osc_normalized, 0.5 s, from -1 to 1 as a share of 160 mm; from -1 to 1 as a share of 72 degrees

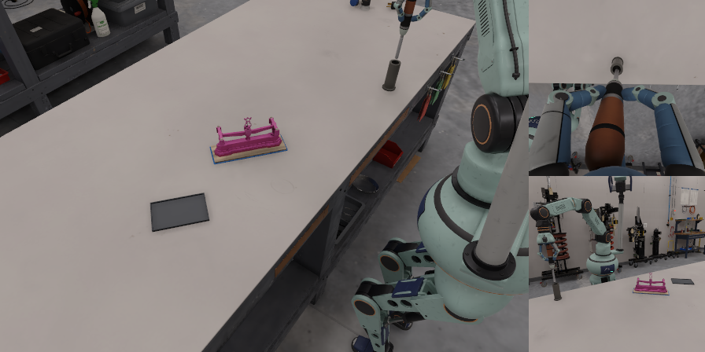R 369 -478 264, 4 4 -100, -50 -86 -5, 22, tips 0 -26 144, 14 7 142, -14 8 142. Base. Camera -12 787 836, 42 -55 -73, -80 -60 -1

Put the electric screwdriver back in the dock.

[0.001, 0.009, -0.080, 0.000, 0.000, 0.000, 0.90, 0.000, 0.000, 0.000, 0.000, 0.000, 0.000, 0.000, 0.000, 0.000, 0.000, 0.000, 0.000]
